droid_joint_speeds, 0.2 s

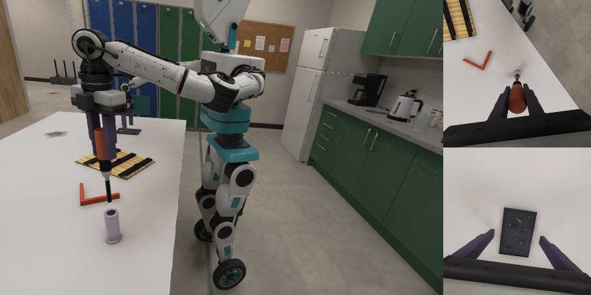R joints 78 61 -109 58 -79 63 14, 476 -546 38, 0 0 -100, -32 -95 0, 124. L joints 88 48 -68 65 80 -107 59, 554 402 297, 0 -1 -100, -69 72 0, 35. Torso joints 409. Base. Camera 504 1009 578, -39 -83 -40, -92 38 11

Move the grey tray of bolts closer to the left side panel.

[-0.14, -0.08, 0.01, -0.12, 0.05, -0.10, -0.04, 0.07, 0.00, 0.00, 0.00, 0.00, 0.00, 0.00, 0.00, 0.80, 0.000, 0.000, 0.000, 0.00]
